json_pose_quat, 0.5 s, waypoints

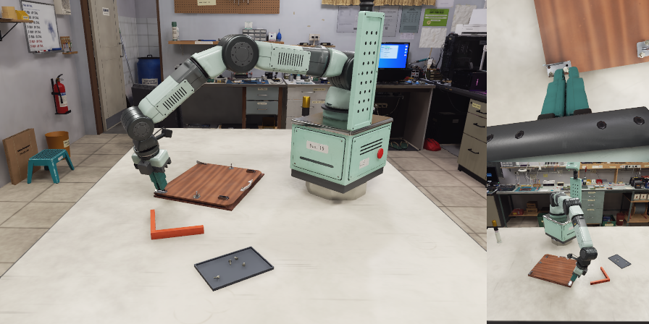R 321 463 53, 16 -35 -92, -90 -43 0, 6. Camera -596 1012 487, 67 -66 -33, -70 -72 1
{"arm": {"position": [0.321, 0.463, 0.053], "rotation": [0.107, 0.829, -0.524, 0.166], "gripper": 0.006}}

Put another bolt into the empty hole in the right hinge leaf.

{"arm": {"position": [0.324, 0.459, 0.033], "gripper": 0.007}}
